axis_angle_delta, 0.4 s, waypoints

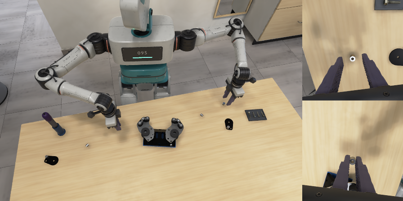R 412 -148 116, 0 11 -99, -99 -10 -1, 14. L 225 519 54, -1 0 -100, 98 18 -1, 46. Base. Camera 892 23 1114, -54 1 -84, 4 100 -1

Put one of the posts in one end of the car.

right position: 1.7 10.3 1.9; rotation: 0.88 0.06 -0.48 8.6; gripper: 0.0
left position: 0.0 0.0 0.0
base: 0.0 0.0 0.0
